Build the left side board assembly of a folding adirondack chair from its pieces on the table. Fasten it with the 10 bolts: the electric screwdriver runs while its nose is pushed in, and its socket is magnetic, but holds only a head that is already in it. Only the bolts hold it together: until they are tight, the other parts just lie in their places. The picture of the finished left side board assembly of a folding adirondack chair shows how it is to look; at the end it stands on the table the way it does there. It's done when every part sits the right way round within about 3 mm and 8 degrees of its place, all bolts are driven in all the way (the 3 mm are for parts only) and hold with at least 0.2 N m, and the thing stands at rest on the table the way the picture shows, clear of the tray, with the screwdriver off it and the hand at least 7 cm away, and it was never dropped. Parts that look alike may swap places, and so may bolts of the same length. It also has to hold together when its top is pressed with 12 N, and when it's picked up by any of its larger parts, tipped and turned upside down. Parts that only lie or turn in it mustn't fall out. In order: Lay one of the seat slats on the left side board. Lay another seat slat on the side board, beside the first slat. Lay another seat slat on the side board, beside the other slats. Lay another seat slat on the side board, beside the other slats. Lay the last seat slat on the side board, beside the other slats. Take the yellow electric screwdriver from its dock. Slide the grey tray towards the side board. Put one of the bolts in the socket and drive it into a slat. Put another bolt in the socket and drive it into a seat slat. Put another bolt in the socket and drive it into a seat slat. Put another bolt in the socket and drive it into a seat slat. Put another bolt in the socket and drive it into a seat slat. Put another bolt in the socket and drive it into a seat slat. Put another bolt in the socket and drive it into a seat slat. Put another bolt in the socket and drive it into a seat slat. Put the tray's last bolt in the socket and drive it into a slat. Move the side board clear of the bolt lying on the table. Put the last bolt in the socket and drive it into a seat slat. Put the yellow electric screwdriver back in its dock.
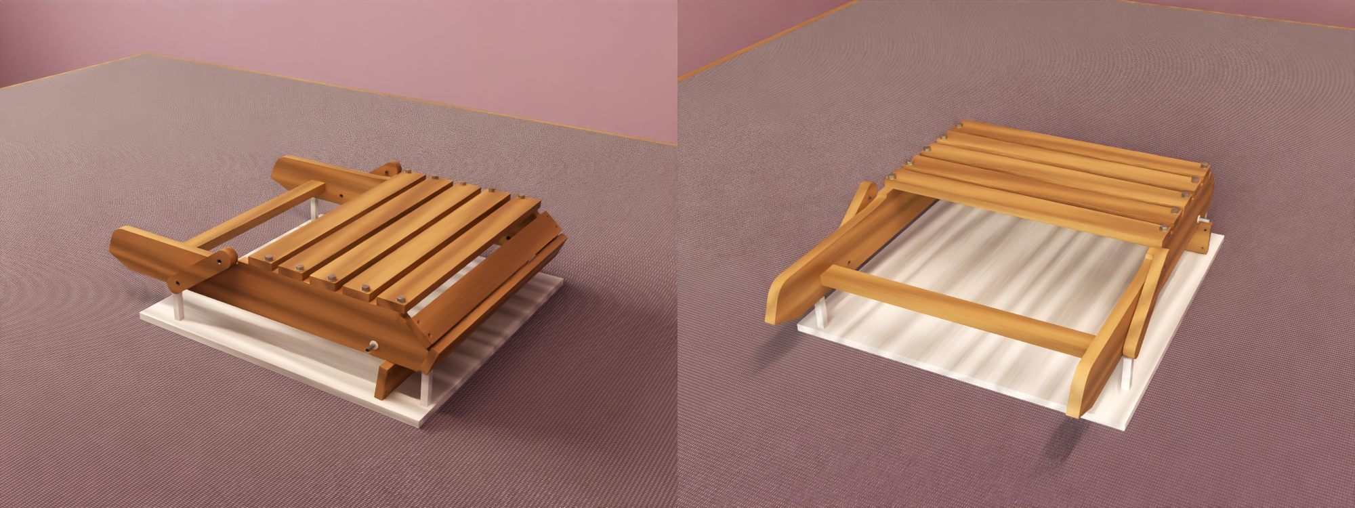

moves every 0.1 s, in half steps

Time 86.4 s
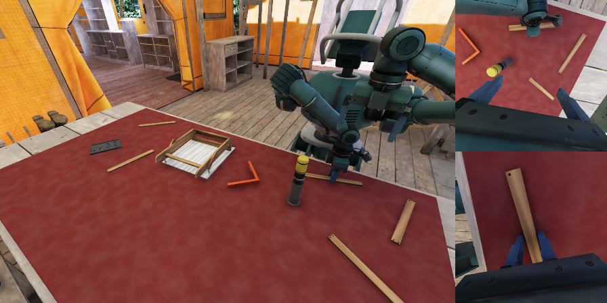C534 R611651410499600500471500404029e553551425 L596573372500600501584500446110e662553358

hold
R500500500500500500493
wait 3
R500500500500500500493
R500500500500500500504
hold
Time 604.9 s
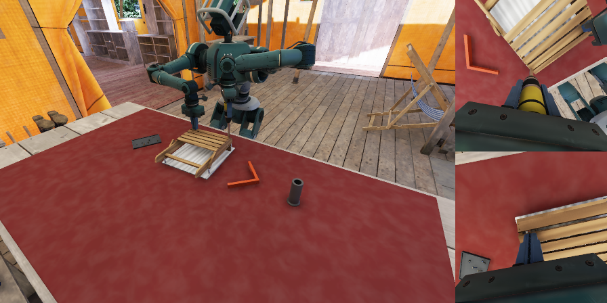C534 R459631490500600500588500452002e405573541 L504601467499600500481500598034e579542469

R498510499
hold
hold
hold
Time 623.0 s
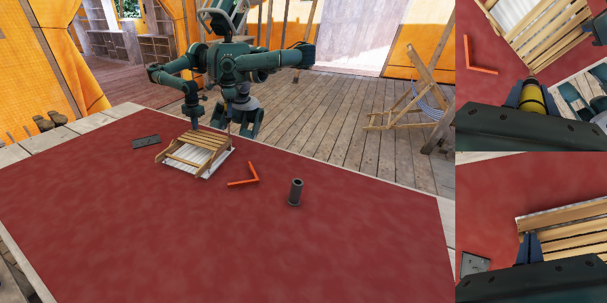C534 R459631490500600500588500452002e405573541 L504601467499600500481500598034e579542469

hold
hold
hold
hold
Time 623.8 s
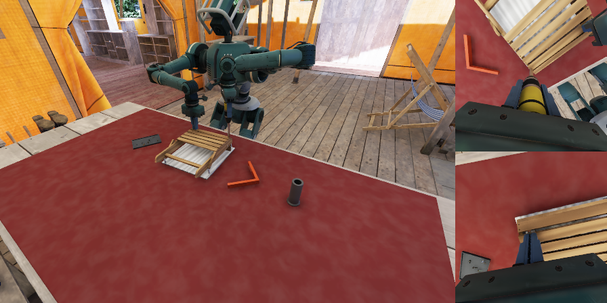C534 R459631490500600500588500452002e405573541 L504601467499600500481500598034e579542469

hold
hold
hold
hold
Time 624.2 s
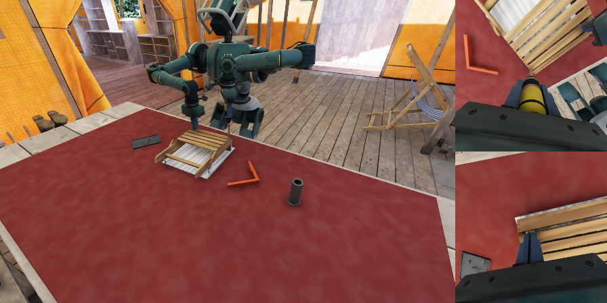C534 R459631490500600500588500452002e405573541 L504601467499600500481500598034e579542469

hold
hold
hold
hold
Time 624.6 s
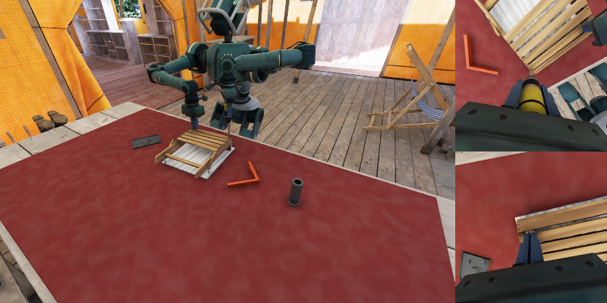C534 R459631490500600500588500452002e405573541 L504601467499600500481500598034e579542469

hold
hold
hold
hold
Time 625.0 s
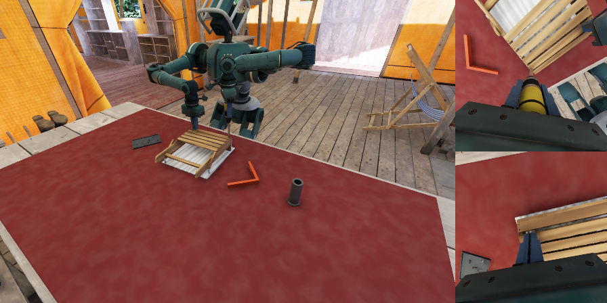C534 R459631490500600500588500452002e405573541 L504601467499600500481500598034e579542469

hold
hold
hold
hold
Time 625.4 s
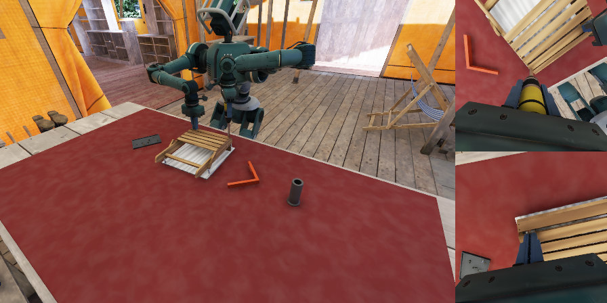C534 R459631490500600500588500452002e405573541 L504601467499600500481500598034e579542469

hold
hold
hold
hold
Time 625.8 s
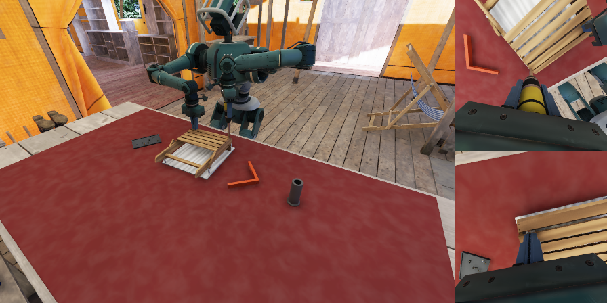C534 R459631490500600500588500452002e405573541 L504601467499600500481500598034e579542469

hold
hold
hold
hold
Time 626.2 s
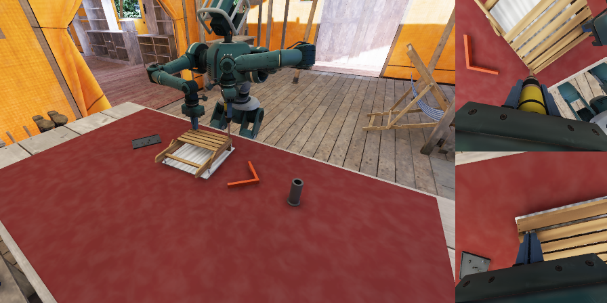C534 R459631490500600500588500452002e405573541 L504601467499600500481500598034e579542469

hold
hold
hold
hold
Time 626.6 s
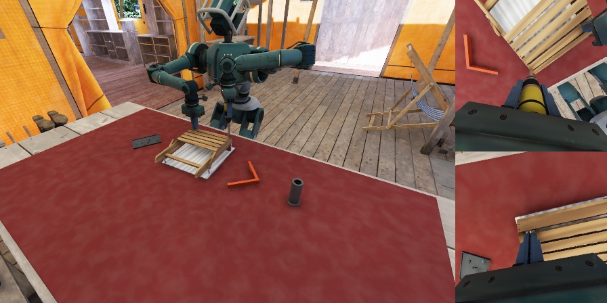C534 R459631490500600500588500452002e405573541 L504601467499600500481500598034e579542469

hold
hold
R499508502
R499508504
hold
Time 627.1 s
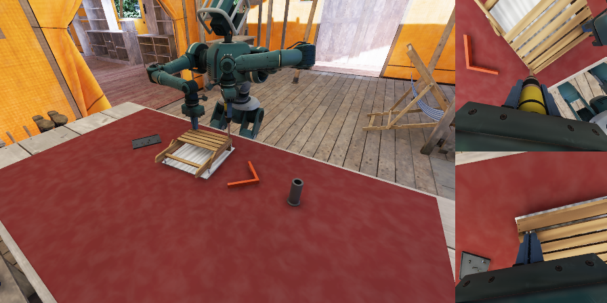C534 R459631490500600499588500452002e404573541 L504601467499600500481500598034e579542469

hold
R500508503
hold
hold
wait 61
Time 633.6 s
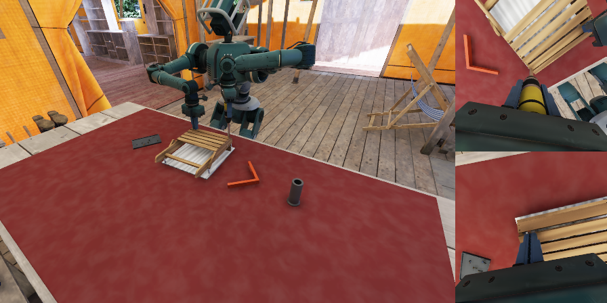C534 R459631490500600500588500452002e404573541 L504601467499600500481500598034e579542469

hold
hold
hold
hold
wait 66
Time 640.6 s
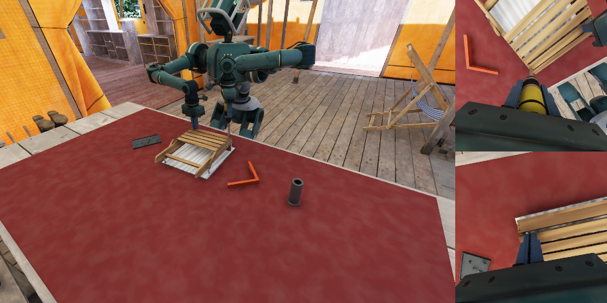C534 R459631490500600500588500452002e404573541 L504601467499600500481500598034e579542469

hold
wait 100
R499510502
R500512500
hold
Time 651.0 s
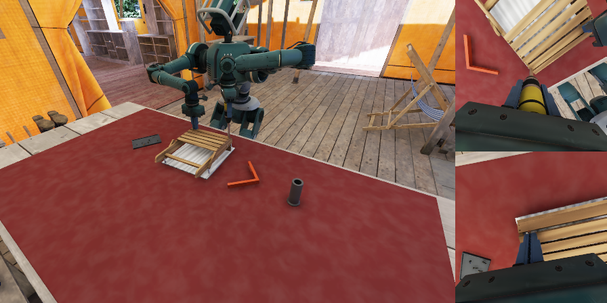C534 R459631490500600500588500452002e404573541 L504601467499600500481500598034e579542469

hold
hold
hold
hold
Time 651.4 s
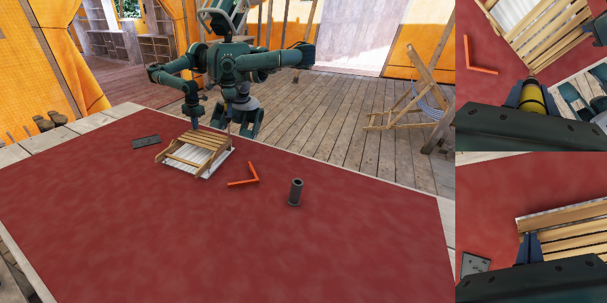C534 R459631490500600500588500452002e405573541 L504601467499600499481500598034e579542469

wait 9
L503512500
L503502500
L503494500
L500492500
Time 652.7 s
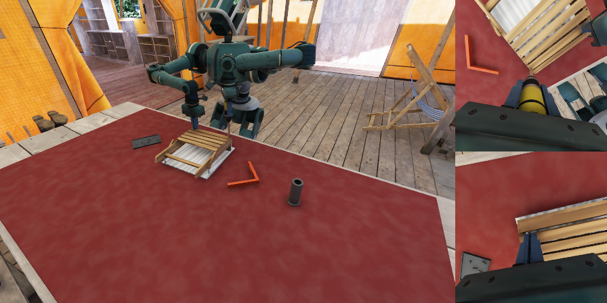C534 R459631490500600500588500452002e404573541 L504600467498600500481500598034e579542469

L500492500
L500488500
L502484501
L501486498
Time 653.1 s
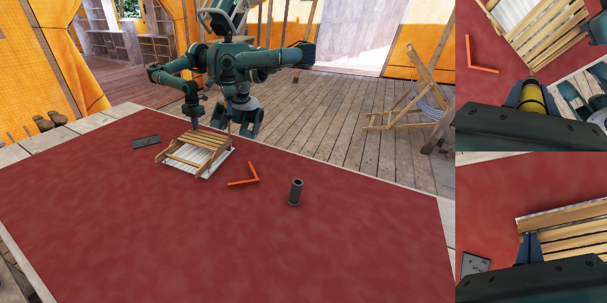C534 R459631490500600500588500452002e404573541 L504598467499600500481500598034e579542469

L498484499
R500508500 L487478502
R498502499500502500500 L472474508
R496494499498506496500 L454476511e456470494
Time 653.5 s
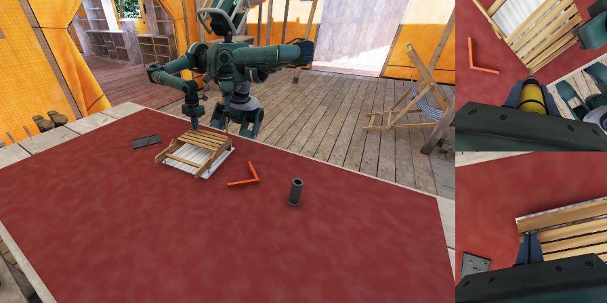C534 R459631490500600500587500451002e404573541 L500594468499600500481500598034e577539469

R491486498495514490500 L440482515
R487484497490526481500 L428486517
R481488494486538470500 L419488518
R472494492484548460500 L419490518
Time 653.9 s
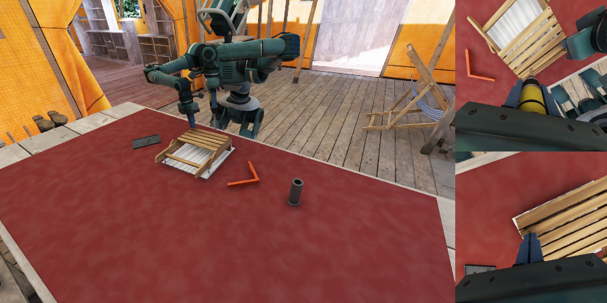C534 R456629489515598490574482435002e398575547 L485591472499600500481500598034e562534467

R468498491485556450500 L421490519e419478499
R467498490489558446500 L421490519
R465498491494556442500 L418490517
R467498493497552442500 L419492518
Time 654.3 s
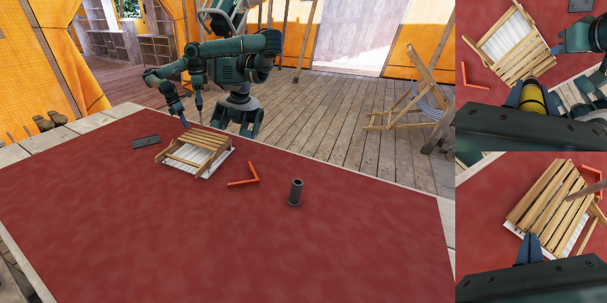C534 R449628488544585471529456415002e387584565 L468589476499600500481500598034e545530467

R468498494499550439500 L420490516
R465494494505546436500 L421488519
R463494495509542431500 L419488518
R461494493513538429500 L421488519e423494526
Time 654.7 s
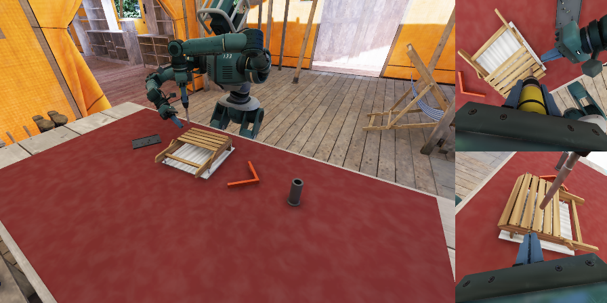C534 R442627487567560455479458412002e384595581 L451587480499600500481500598034e528529470

R463494495514534428500 L419486521
R463492495516528429500 L421486522
R461492496516524432500 L423490519
R463492497515516442500 L435496515
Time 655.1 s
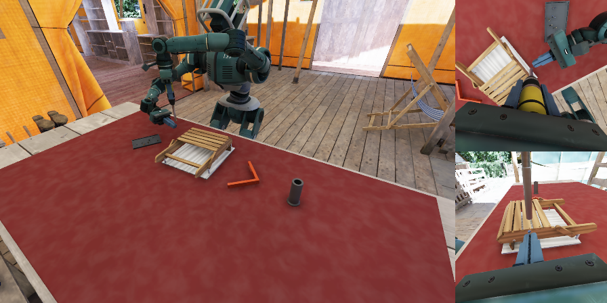C534 R433625486579528445447487416002e388605590 L435585484499600500481500598034e512530477

R467494498512510455500 L451502511
R474498499508504472500 L469506508
R480500499503502487500 L483510504
R487502500 L494508500
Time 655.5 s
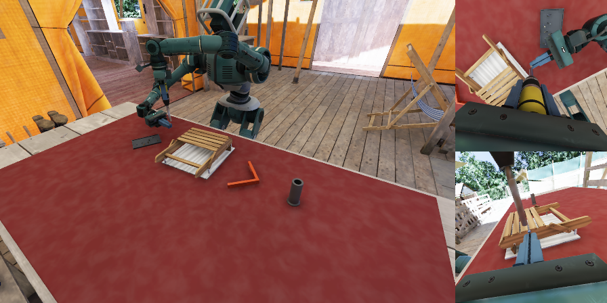C534 R428625486581516444443500418002e390609591 L429587486499600500481500598034e505532481

R494502500 L500506500
R497502500
hold
R500500500
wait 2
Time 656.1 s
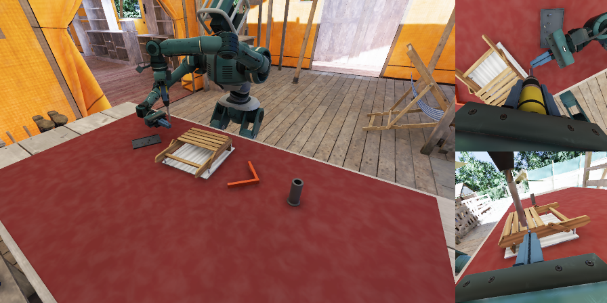C534 R428625486581516444443500418002e390609590 L429587486499600500481500598034e504533481

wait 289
L496500499500496500500
L491504498500492500500
L490508499500488500500
L490508499500488500500
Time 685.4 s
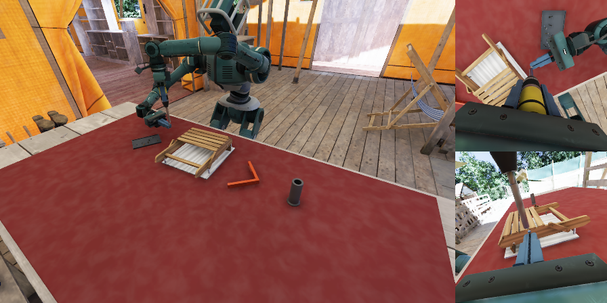C534 R428625486581516444443500418002e390609590 L428588485499600500476500597034e503533481

L493506499500492500500
R500498500
L500500500
L500500500
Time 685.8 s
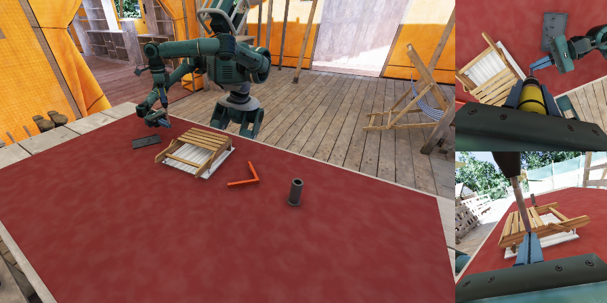C534 R428625486581516444443500418002e390609590 L427590485499600500473500596034e502534482

L500502500
hold
L498500499
hold
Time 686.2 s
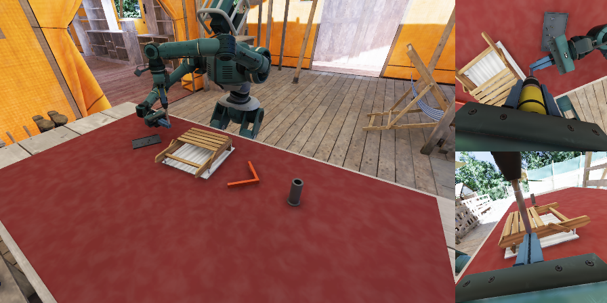C534 R428625486581516444443500418002e390608590 L427590485499600500473500596034e502534482

L501498498499506502500
L503498500499512502500
L503498500499516502500
L502500501498516499500
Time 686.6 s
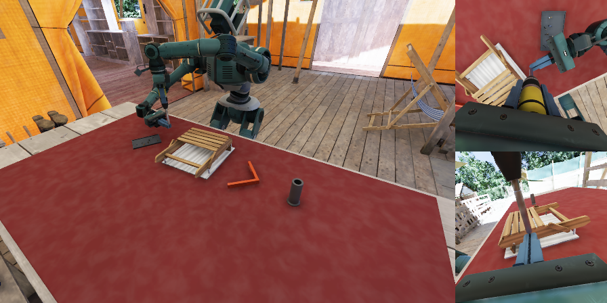C534 R428625485581516444443500418002e390608590 L427590485499600500480500598034e503535481

L497500503498518499500
L497500503498518499500
L497500500500518500500
L498500499502512501500
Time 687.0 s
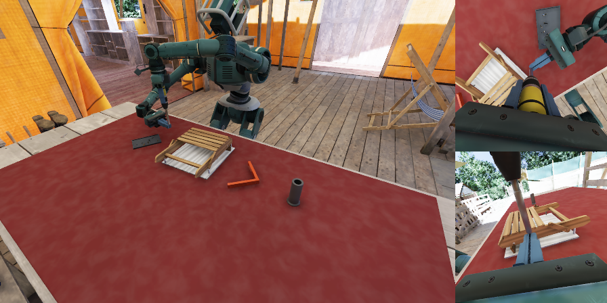C534 R428625486581516444443500418001e390608590 L427590486499600499492501600034e502535482

L498500499502486501500
L500500500499460502500
L502500501499476502500
L503500500499512502500
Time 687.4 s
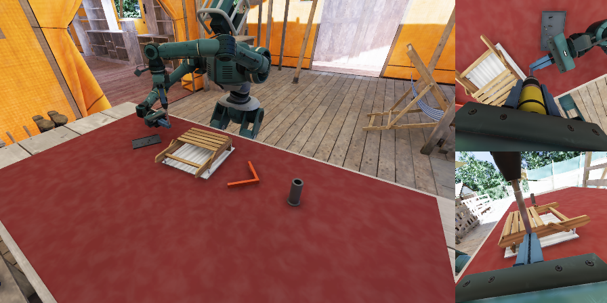C534 R428625486581517444443500418002e390608590 L427590485499600500478500598034e502535482

hold
L500498500500504500500
L500498500
hold
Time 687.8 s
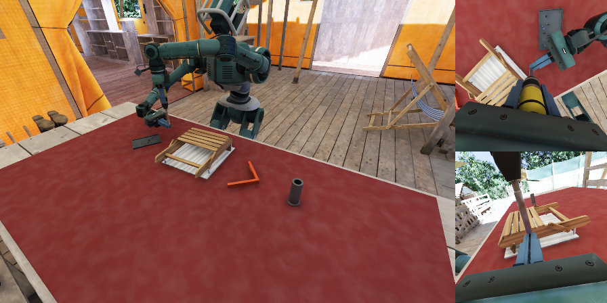C534 R428625486581517444443500418002e390608590 L427590485499600500485500599034e502535481

hold
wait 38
R500500500500500500515
R500500500500500500508
hold
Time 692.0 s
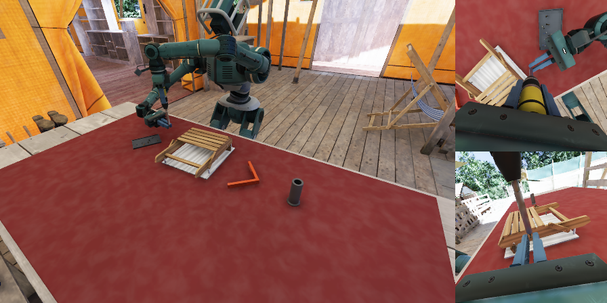C534 R428625485581517444443500418013e390608590 L427590485499600500485500599034e502535481

hold
hold
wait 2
R497502503
R493502505
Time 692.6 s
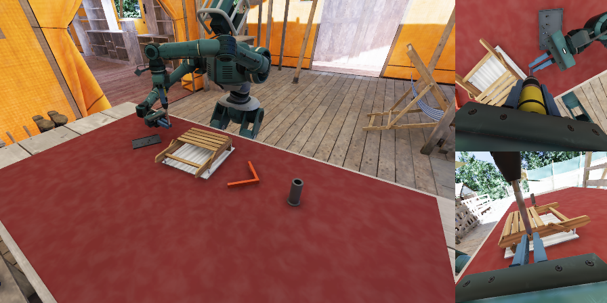C534 R428625486581516444443500418010e390609591 L427590485499600500485500599034e502535481

R484504507508500506500 L507498501
R475508508517502514500 L516498503
R468516504529502525500 L535500506500498500500
R459526499544504535500 L553502508e548478478
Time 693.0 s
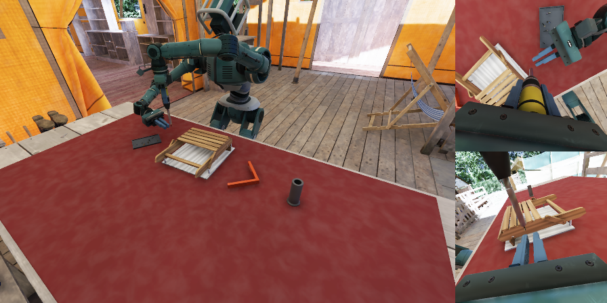C534 R423627487578530446442504419010e387603591 L430591486499600499484500599034e506534479

R450530494553510545500 L573504513500498500500
R446530496557514551500 L585506517500496500500
R443530496557516554500 L584510519
R441528495556518555500 L571514516501498498500
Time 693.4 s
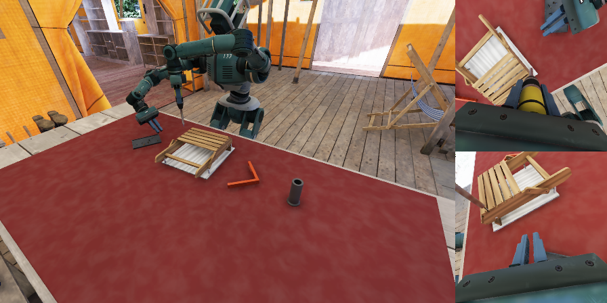C534 R412634486556573461432514428010e382588582 L447593489498600499482501598034e520529473

R441526495553520555500 L548514509501498498500
R439524495550524558500 L526514506
R444526497546522554500 L510510503
R452530501538518548500 L502506501
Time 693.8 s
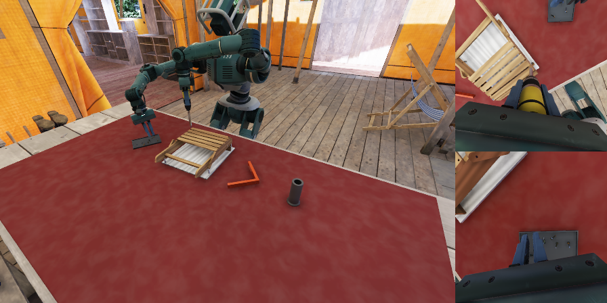C534 R399639486518598487417508444010e385577567 L453596491499600500481500598034e525530471

R465532501526514535500
R480532499513508522500
R492528501507504511500 L500498500
R499522502
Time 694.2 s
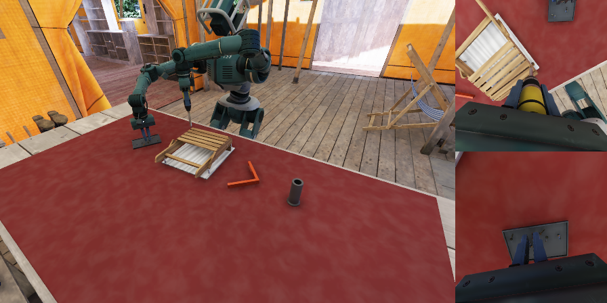C534 R394645486500600500413500451010e389577559 L453596490499600500481500598034e525530471

R500510500
hold
R500500500
hold
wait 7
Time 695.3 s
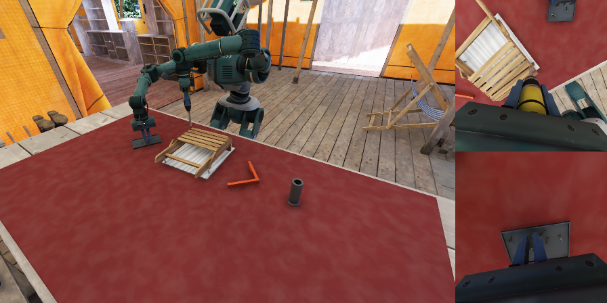C534 R394647486499600500413500451010e389578559 L453596490499600500481500598034e525530471

hold
hold
hold
hold
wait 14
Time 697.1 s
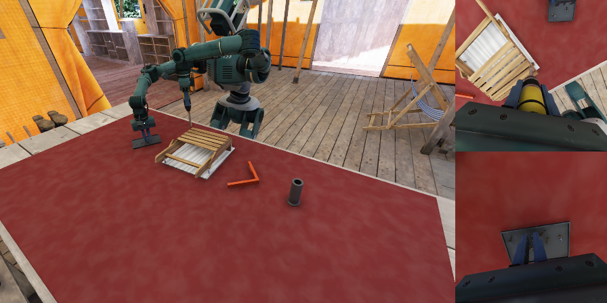C534 R394647486499600500413500451010e389578559 L453596490499600500481500598034e525530471

hold
hold
hold
hold
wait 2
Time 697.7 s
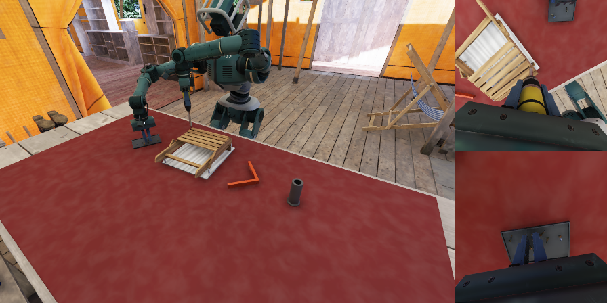C534 R394647486499600500413500451010e389578559 L453596490499600500481500598034e525530471

hold
hold
hold
hold
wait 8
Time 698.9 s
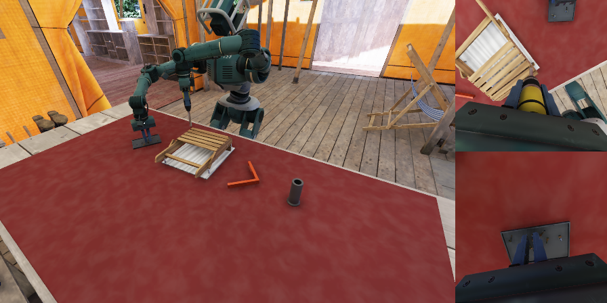C534 R394647486499600500413500451010e389578559 L453596490499600500481500598034e525530471

hold
hold
hold
hold
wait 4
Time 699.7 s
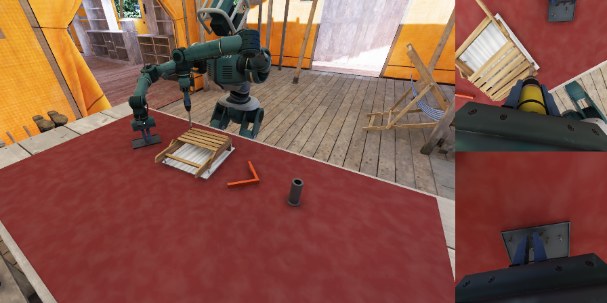C534 R394647486499600500413500451010e389578559 L453596490499600500481500598034e525530471

hold
hold
hold
hold
hold
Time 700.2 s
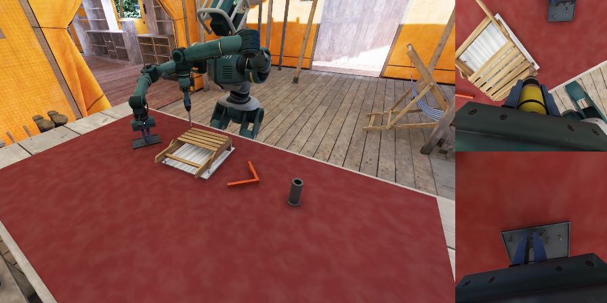C534 R394647486499600500413500451010e389578559 L453596490499600500481500598034e525530471

hold
R500502500
R500506500 L500500500
R500512500 L500502500
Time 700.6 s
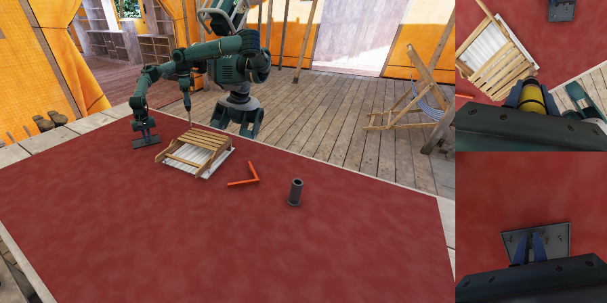C534 R394647486499600500413500451010e389578559 L453596490499600500481500598034e525530471

R499516502 L501504498
R499516502 L500504500
R499514502 L500502500
R500510500
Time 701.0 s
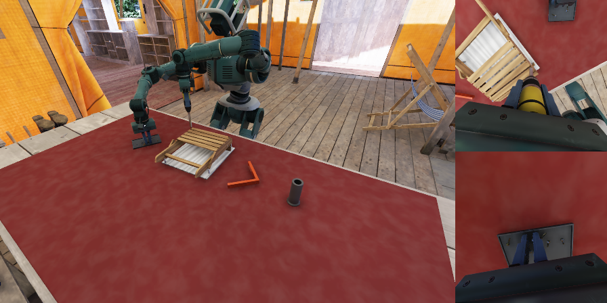C534 R394650486500600500413500451010e390579559 L453597490499600500481500598034e525530471

R500506500 L500500500
R500504500 L502500501
hold
L502498501
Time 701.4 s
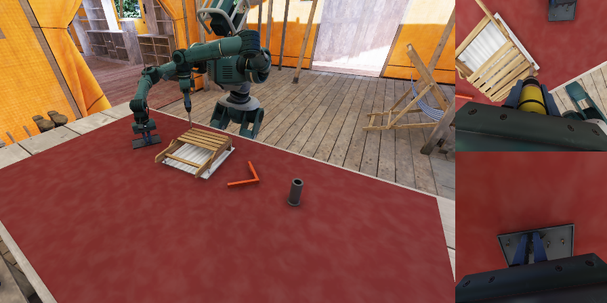C534 R394651486499600500413500451010e390580559 L454598490499600500481500598034e525530471

L499498502
hold
L498498499
L501498496502500501500
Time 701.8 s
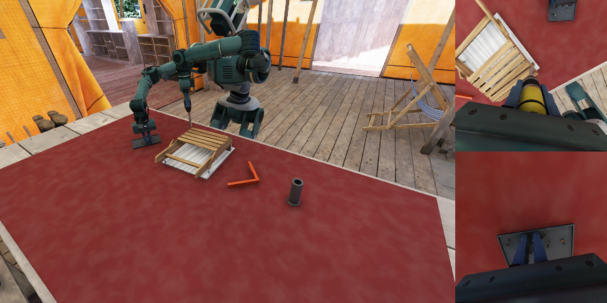C534 R394651486500600500413500451010e390580559 L453597490499600500481500598034e525530471

hold
L503500500
hold
hold
